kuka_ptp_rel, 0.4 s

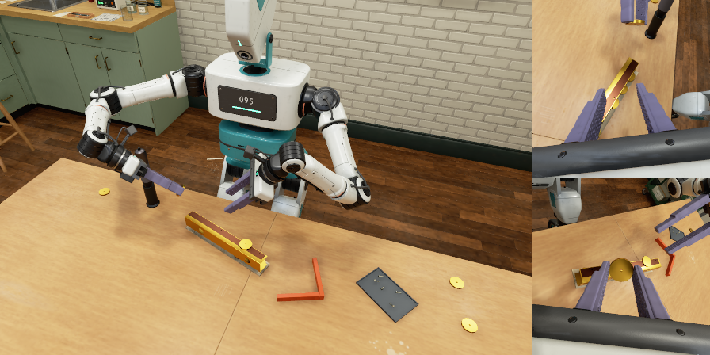R joints 84 48 -80 86 -45 81 -112, 447 -102 193, -29 73 -62, 61 64 47, 38. L joints 50 31 -27 111 -93 98 -4, 435 65 193, 4 -66 -75, -91 -33 25, 50. Torso joints 281. Base. Camera 1102 401 895, -73 -25 -64, -34 94 2

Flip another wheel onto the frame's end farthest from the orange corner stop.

R: PTP_REL {A1 10.79, A2 -4.48, A3 -8.62, A4 10.96, A5 -15.03, A6 -2.21, A7 28.10}
R: GRIP(27.6)
L: PTP_REL {A1 7.81, A2 12.12, A3 -9.51, A4 -0.35, A5 5.27, A6 1.39, A7 -9.55}
SET_torso({t1 2.3})
